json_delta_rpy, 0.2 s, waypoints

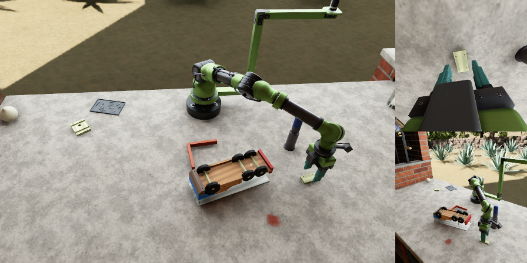R 450 375 807, 0 0 -100, -97 -23 0, 50. Camera 1060 -115 1685, -70 6 -71, 7 100 1

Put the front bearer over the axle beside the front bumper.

{"arm": {"position": {"x": -0.7, "y": -0.1, "z": -20.9}}}
